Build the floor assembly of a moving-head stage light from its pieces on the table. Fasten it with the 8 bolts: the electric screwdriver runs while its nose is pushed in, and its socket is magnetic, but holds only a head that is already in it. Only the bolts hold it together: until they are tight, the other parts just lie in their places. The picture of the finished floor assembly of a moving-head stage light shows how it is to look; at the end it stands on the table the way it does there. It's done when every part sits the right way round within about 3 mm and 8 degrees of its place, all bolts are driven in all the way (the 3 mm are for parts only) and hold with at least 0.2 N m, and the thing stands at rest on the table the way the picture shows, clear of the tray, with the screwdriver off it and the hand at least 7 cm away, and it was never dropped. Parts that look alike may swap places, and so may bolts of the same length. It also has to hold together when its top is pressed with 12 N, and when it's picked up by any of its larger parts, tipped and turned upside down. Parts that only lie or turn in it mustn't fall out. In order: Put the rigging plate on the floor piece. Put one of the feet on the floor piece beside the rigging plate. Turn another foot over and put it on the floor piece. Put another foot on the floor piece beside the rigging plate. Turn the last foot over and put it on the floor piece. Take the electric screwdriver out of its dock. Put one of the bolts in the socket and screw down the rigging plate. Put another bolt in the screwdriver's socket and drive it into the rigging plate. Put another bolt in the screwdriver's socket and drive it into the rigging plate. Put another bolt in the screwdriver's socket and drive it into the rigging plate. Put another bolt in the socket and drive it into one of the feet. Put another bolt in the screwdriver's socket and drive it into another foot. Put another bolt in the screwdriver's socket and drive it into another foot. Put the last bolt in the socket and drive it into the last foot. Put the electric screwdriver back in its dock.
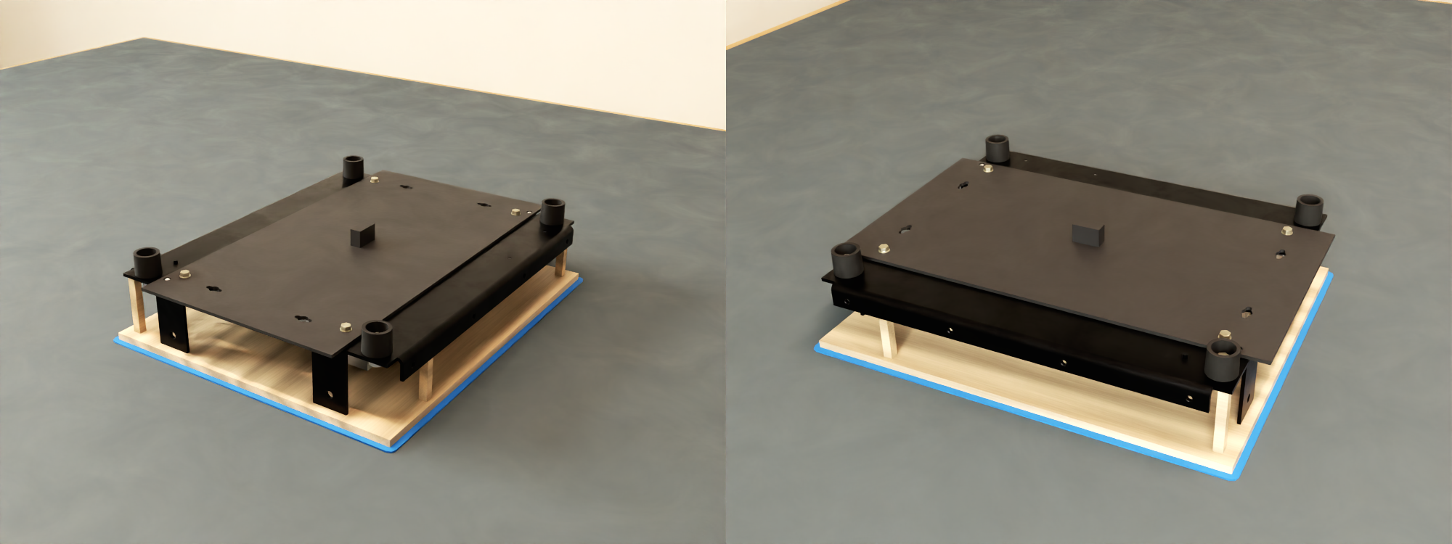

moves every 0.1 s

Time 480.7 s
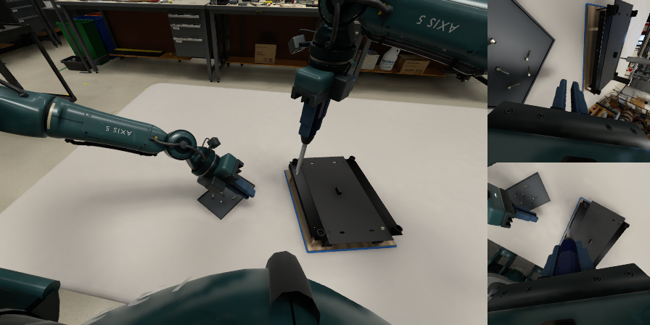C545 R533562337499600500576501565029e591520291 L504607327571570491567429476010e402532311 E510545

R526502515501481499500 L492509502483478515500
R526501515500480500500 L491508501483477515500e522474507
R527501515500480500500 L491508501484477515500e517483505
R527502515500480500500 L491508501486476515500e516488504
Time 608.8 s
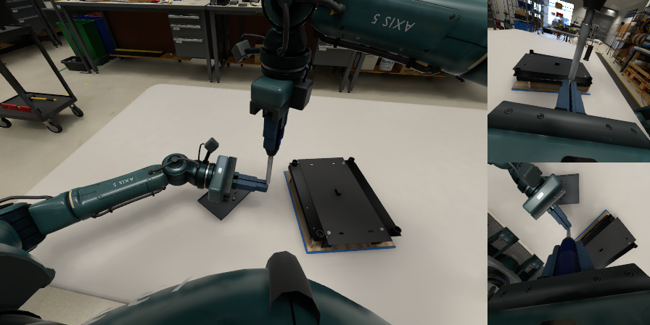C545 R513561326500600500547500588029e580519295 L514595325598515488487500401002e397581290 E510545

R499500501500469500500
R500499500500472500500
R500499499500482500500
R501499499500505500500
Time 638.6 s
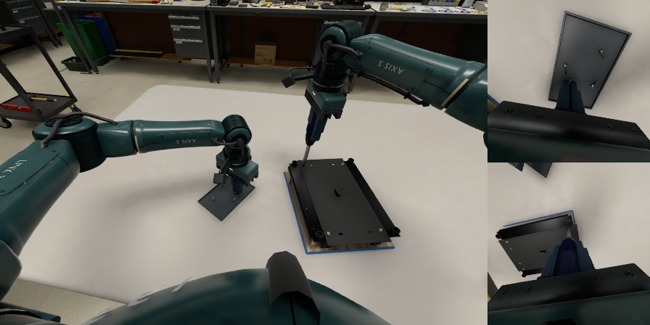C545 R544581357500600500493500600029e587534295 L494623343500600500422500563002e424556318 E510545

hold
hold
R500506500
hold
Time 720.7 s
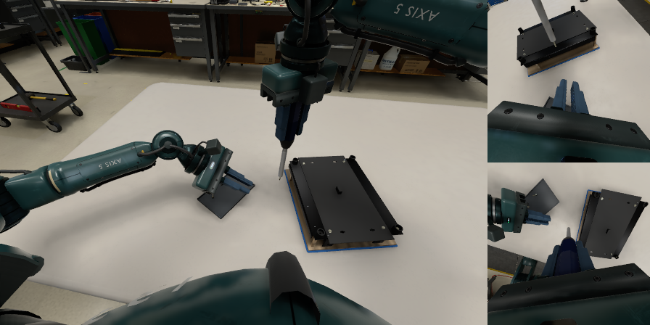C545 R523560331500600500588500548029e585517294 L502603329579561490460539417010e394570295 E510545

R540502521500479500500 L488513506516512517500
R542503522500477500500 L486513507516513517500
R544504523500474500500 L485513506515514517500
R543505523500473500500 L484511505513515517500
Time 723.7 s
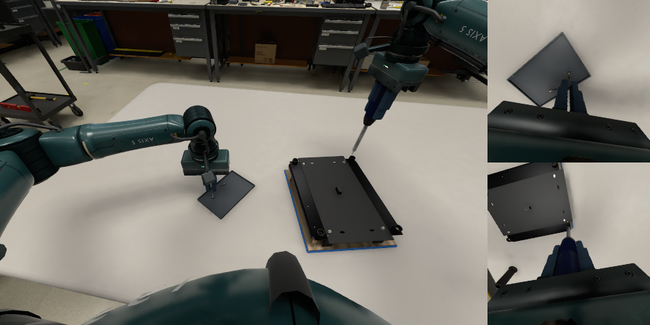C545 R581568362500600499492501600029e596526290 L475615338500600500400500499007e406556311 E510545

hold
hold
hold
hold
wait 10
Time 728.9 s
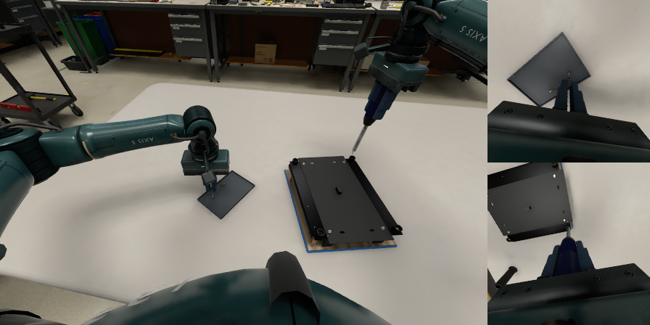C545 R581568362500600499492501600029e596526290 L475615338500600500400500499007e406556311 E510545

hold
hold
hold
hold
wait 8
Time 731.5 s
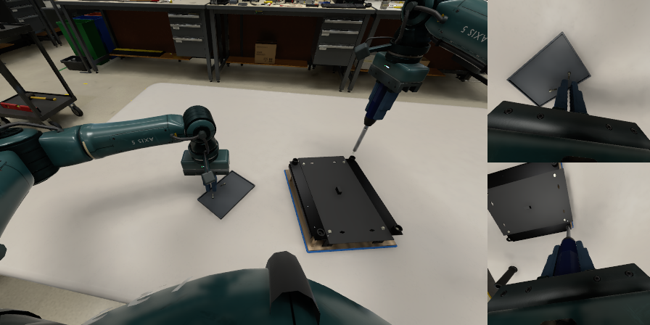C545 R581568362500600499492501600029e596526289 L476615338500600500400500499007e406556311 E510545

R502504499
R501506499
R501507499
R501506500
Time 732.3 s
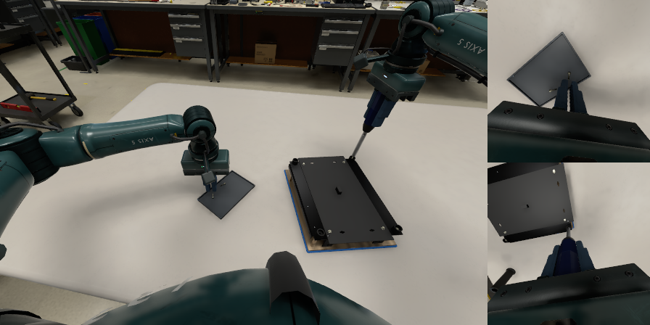C545 R582573361500600499492501600029e598528289 L475614338500600500400500499007e406556311 E510545

R500501500
R499500500
R499500499
hold
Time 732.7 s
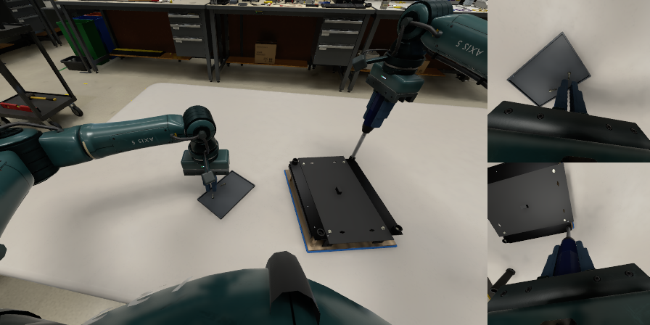C545 R582573361500600499492501600029e598529289 L475615338500600500400500499007e406556311 E510545

R501500499
R501500500
R501500501
R499500501
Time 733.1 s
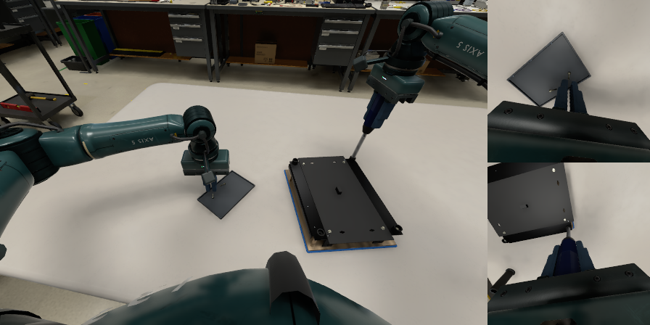C545 R582574361500600499492501600029e598529288 L475615338500600500400500499007e406556311 E510545

R498501501
hold
R500500499
R501500498
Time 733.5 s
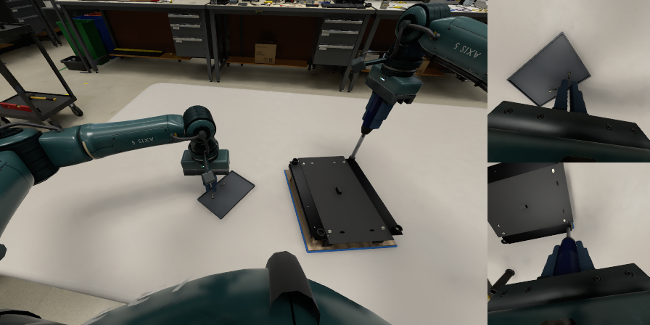C545 R582574361500600499492501600029e598529289 L475615338500600500400500499007e406556311 E510545

hold
hold
R500500500
hold
hold
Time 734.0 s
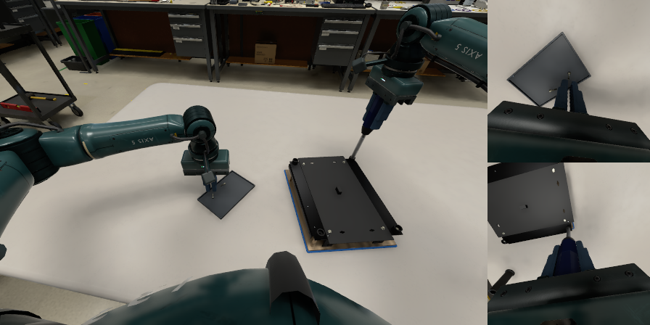C545 R582575361499600499492501600029e598529288 L476615338500600500400500499007e406556311 E510545

hold
Re500506501
hold
hold
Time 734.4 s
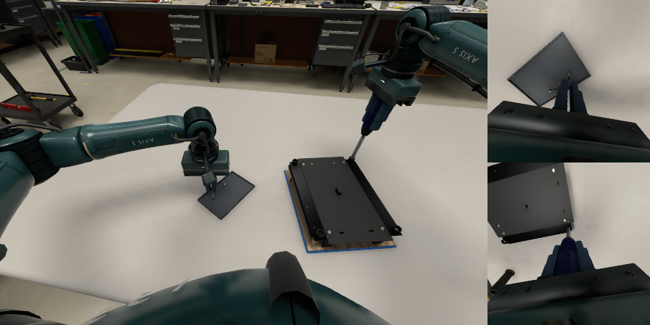C545 R582575361500600499492501600029e598532289 L476615338500600500400500499007e406557310 E510545

L500500500
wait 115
R500502500
R500504500
R500505500
hold
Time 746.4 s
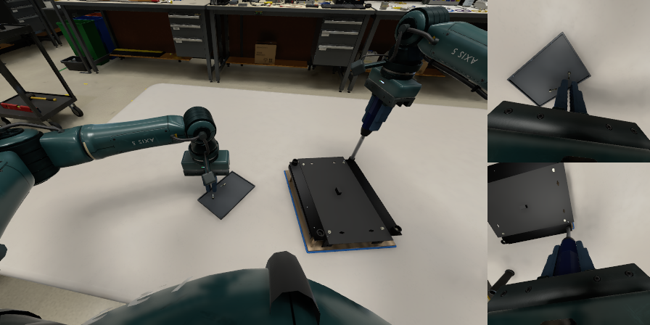C545 R582576361500600500492500600029e599532289 L476615338500600500400500499007e406556311 E510545

hold
hold
hold
hold
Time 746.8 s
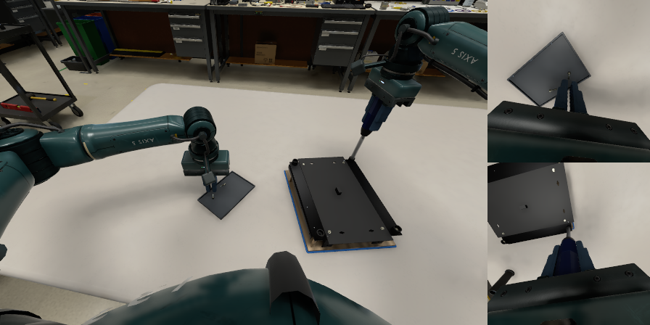C545 R582576361500600499492500600029e599532289 L476615338500600500400500499007e406557311 E510545

R501505500
hold
R500505500 L501502500
R500505500 L502508499501501499500
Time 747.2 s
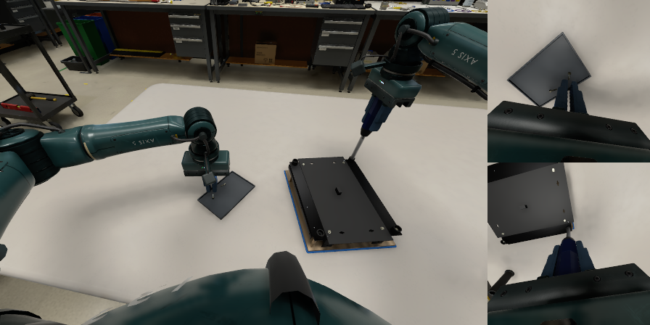C545 R582576361500600500492500600029e599532289 L476616338500600500400500499007e406557311 E510545

R500506500 L502512499
L502512500501501499500
L502510501
R501506500 L500509501
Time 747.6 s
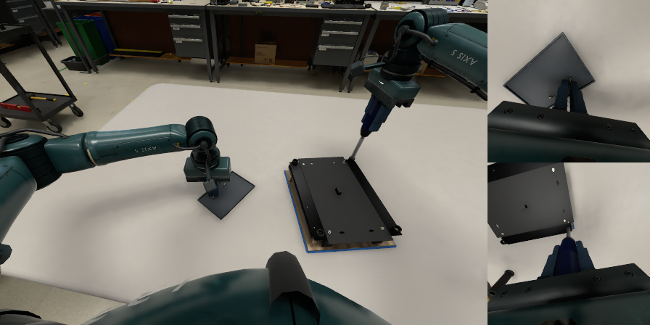C545 R582576361500600500492500600029e599532289 L477620338501600501400501501007e406559310 E510545

L499507501
hold
R500506500 L499505501500500500494
R500507500
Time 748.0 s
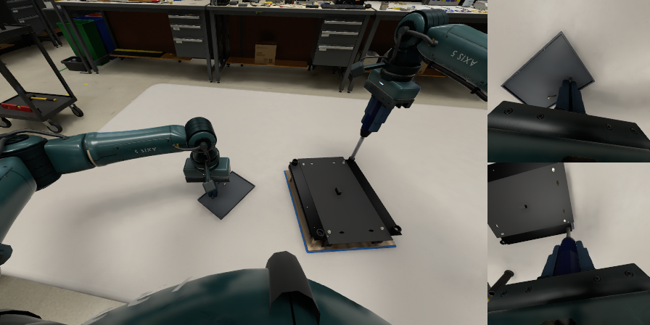C545 R582576361500600500492500600029e599532289 L476621338501600502400501501002e406559310 E510545

hold
hold
hold
R501507500
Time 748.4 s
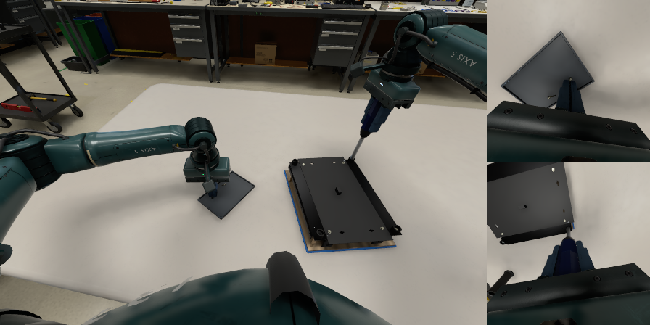C545 R582577361500600500492500600029e599532289 L476621338501600502400501501001e406559310 E510545

hold
hold
hold
R501507501
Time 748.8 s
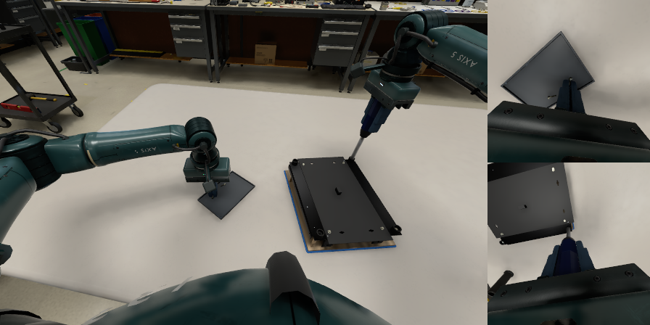C545 R582577361500600500492500600029e599532289 L476621338501600501400501501002e406559310 E510545

hold
hold
R500507500
hold
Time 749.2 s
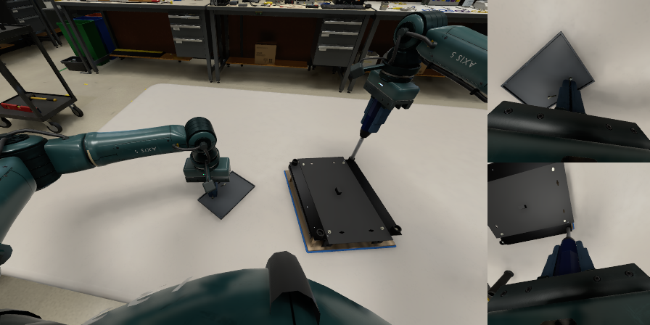C545 R582577362500600500492500600029e599533289 L476621338501600502400501501002e406559310 E510545

hold
hold
hold
R501507500
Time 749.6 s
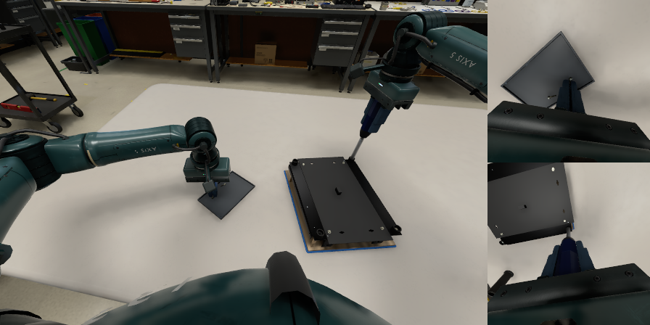C545 R582577362500600500492500600029e599533289 L476621338501600501400501501002e406559310 E510545

hold
hold
hold
R501507501
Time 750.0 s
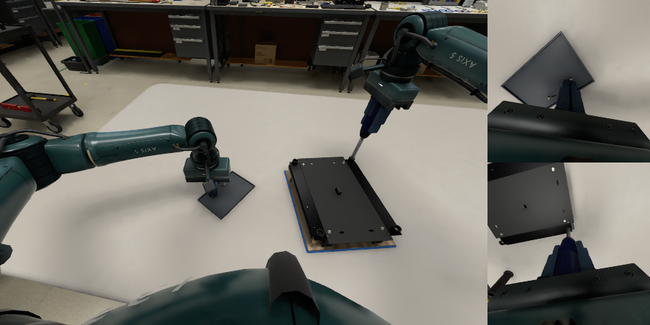C545 R582577361500600500492500600029e599533289 L476621338501600502400501501002e406559310 E510545

hold
R500507500
R500507500
hold
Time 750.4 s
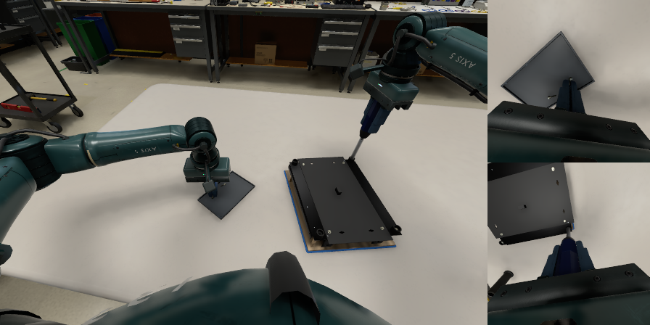C545 R582577362500600500492500600029e599533289 L476621338501600502400501501002e406559310 E510545

hold
R501508500
hold
hold
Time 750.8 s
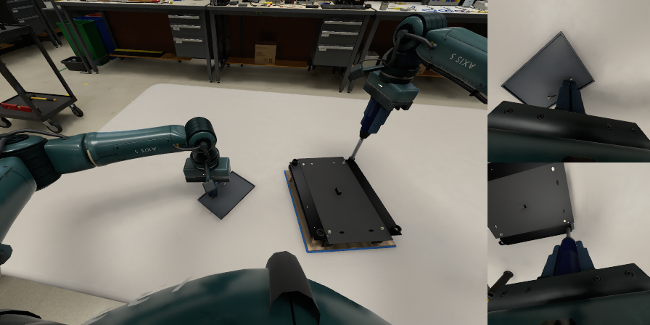C545 R582578362500600500492500600029e599533289 L476621338501600502400501501002e406559310 E510545

hold
hold
hold
hold
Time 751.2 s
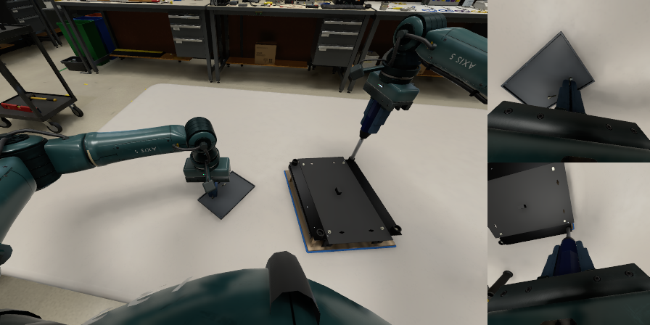C545 R582578361500600500491500600029e599533289 L476621338501600502400501501002e406559310 E510545

hold
hold
hold
hold
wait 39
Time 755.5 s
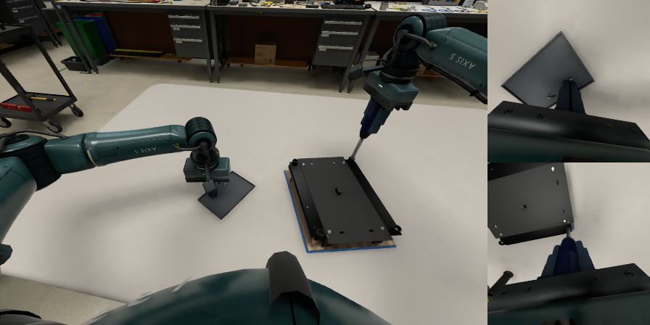C545 R582578361500600500492500600029e599533289 L476621338501600502400501501002e406559310 E510545

hold
hold
hold
hold
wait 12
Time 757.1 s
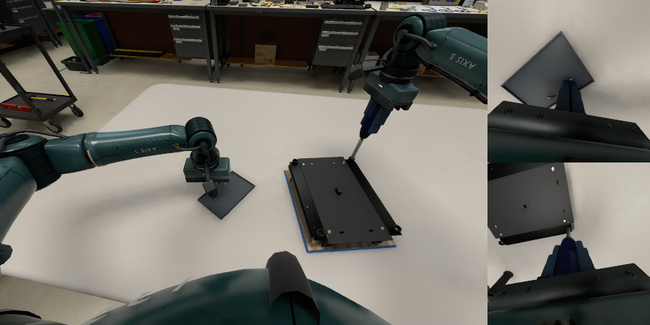C545 R582578361500600500492500600029e599533289 L476621338501600502400501501002e406559310 E510545

hold
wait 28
R500504501 L502502500500499499500
R500499501 L504497500500497497500
R500492500 L510493499499492492500
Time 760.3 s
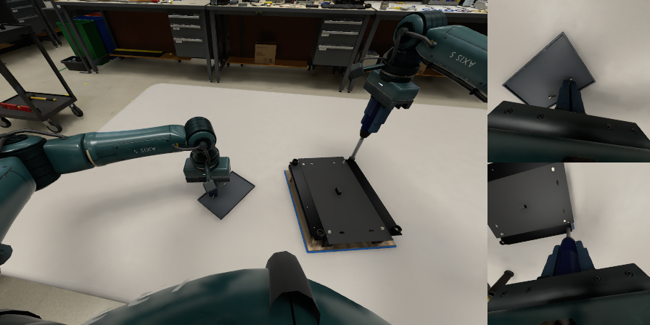C545 R582577361500600499492501600029e599532289 L477620338503600502400503499002e405559310 E510545

R499486499500502500500 L515492496497487487500
R492477495500506499500 L521493494495483483500
R481473491500510499500 L525493494494481481500
R471476487500515500500 L525494494492481481500
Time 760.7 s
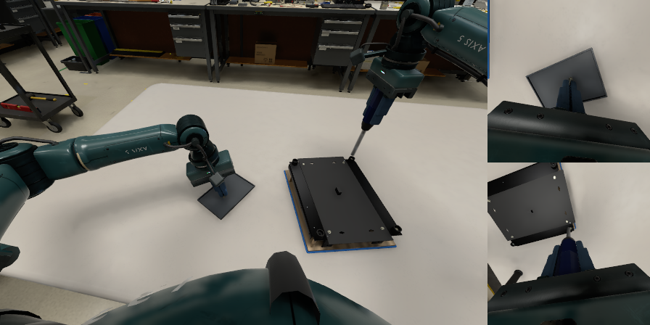C545 R578569359501600499501501600029e598528288 L486617336527596498407525474002e402562307 E510545

R463479483500519501500 L525493493490481481500
R459482478500521501500 L525492493489481481500
R459485476500523500500e498485497 L523492493488482481500
R460487476499525500500 L522490494486483481500e493511491
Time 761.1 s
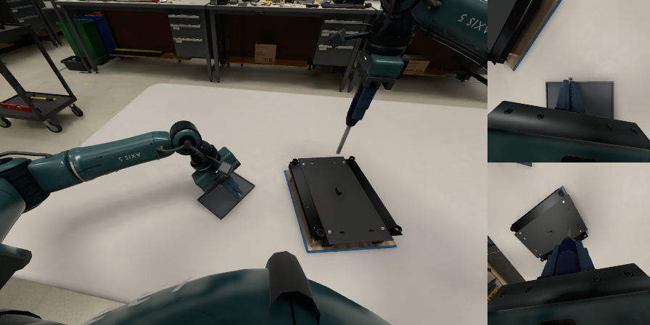C545 R561561351500600500532500595029e598524287 L497613333554584495428542444002e399567302 E510545

R460487477499526501500 L521488494485484481500
R459488478500526501500 L520486495484485482500
R459490478500526500500 L517485494483487482500
R458491477499526500500 L514482494482488482500
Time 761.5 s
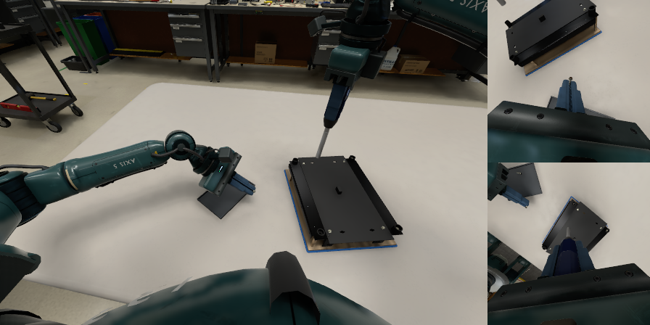C545 R544556341500600500565500576029e595519290 L506607330576564491457541420002e398572298 E510545

R458492477499525500500 L513481493481489482500
R459494477500523500500 L513481493480490482500
R461495478500521501500 L512482494480491483500
R462496480500518501500 L510483494480493484500
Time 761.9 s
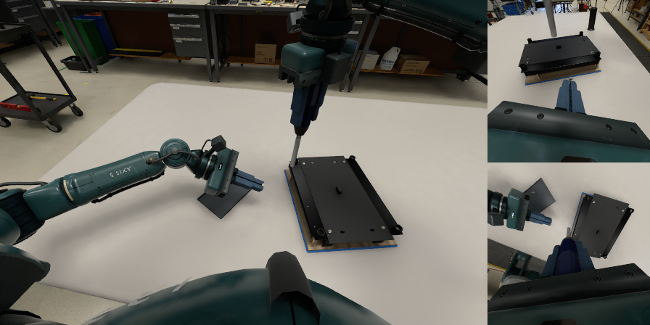C545 R528553332500600499586500552029e587515292 L511600328590541489477525406002e397578293 E510545

R463498481500515500500 L509485494481495484500
R473504486500510500500 L507490495484496487500
R488511493500505500500 L503497496489498491500
R498511498 L501501498494499495500
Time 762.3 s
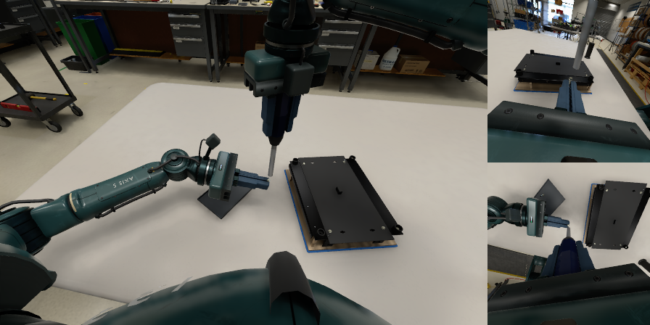C545 R515555325500600500594500534029e581514294 L515594325598517488488502401002e399584288 E510545

hold
hold
hold
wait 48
R500500500
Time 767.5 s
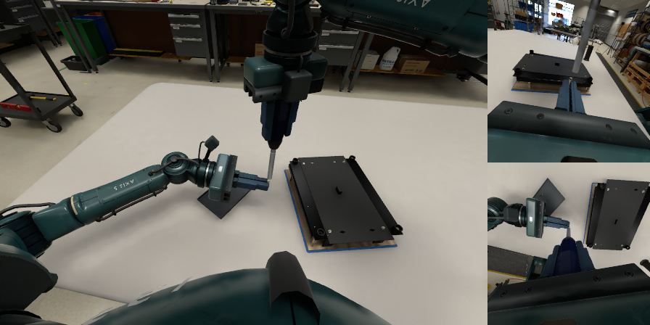C545 R514556325500600499594500534029e581515295 L514594325598515488488500401002e399585288 E510545

R499502501
R499504502
R500505502
R500505501
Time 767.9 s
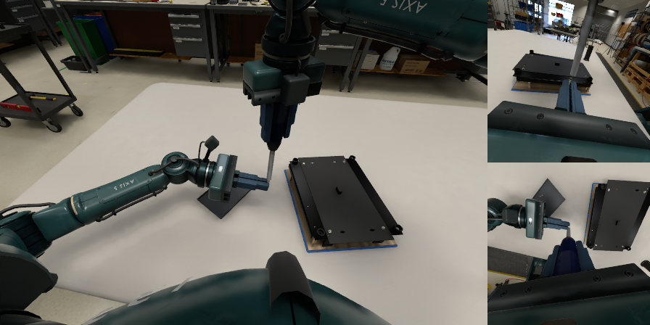C545 R514558326500600499594500534029e581516295 L514594325598515488488500401002e399585288 E510545

R500504500
R500503500
hold
R501501499
